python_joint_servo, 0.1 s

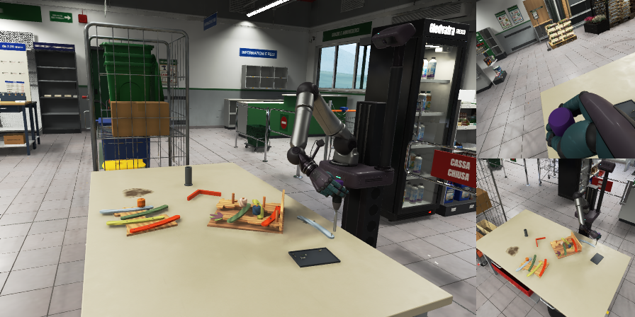R joints 1 45 34 100 56 48 -58, 372 374 190, -72 40 -56, 51 86 -3, 0, tips 17 42 122, 23 55 124, 7 56 124, -11 44 56, -22 42 51. Torso joints 643. Base. Camera 1208 1304 573, -39 -90 -22, -92 39 3
arm.servo_j([0.014, 0.785, 0.592, 1.750, 0.976, 0.846, -1.004])
arm.gripper.move(0.000)
arm.move_thumb(0.017, 0.042, 0.122)
arm.move_index(0.023, 0.055, 0.124)
arm.move_middle(0.007, 0.056, 0.124)
arm.move_ring(-0.011, 0.044, 0.056)
arm.move_little(-0.022, 0.042, 0.051)
torso.move(0.643)
base.move(0.000, 0.000, 0.000)

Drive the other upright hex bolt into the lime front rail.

arm.servo_j([0.026, 0.787, 0.587, 1.764, 0.974, 0.839, -1.020])
arm.move_thumb(0.017, 0.050, 0.120)
arm.move_index(0.022, 0.051, 0.123)
arm.move_middle(0.005, 0.053, 0.123)
arm.move_ring(-0.011, 0.043, 0.056)
arm.move_little(-0.021, 0.042, 0.051)
